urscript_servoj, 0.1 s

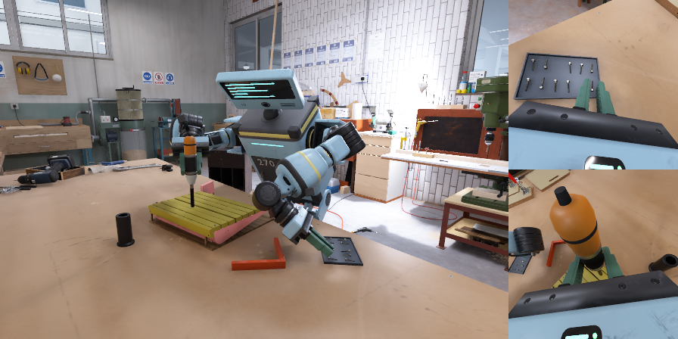R joints 119 9 -63 75 -117 60 15, 697 82 970, 56 60 -57, 74 -68 1, 35. L joints 138 33 -130 70 -101 104 141, 584 461 791, -25 76 -61, 95 32 0, 13. Torso joints 266. Base. Camera 1240 719 1153, -78 -59 -22, -60 80 0
servoj([2.0763, 0.1629, -1.0997, 1.3138, -2.0506, 1.0395, 0.2568]) # right
rq_move(174) # right
servoj([2.4017, 0.5746, -2.2605, 1.2293, -1.7703, 1.8235, 2.4618]) # left
rq_move(225) # left
set_torso([0.266])
set_base([0.000, 0.000, 0.0000])

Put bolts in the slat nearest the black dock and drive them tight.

servoj([2.0554, 0.2950, -1.0755, 1.4485, -2.0477, 1.0780, 0.2950]) # right
rq_move(255) # right
servoj([2.4020, 0.5752, -2.2606, 1.2307, -1.7704, 1.8237, 2.4624]) # left
set_base([0.000, 0.000, 0.0001])
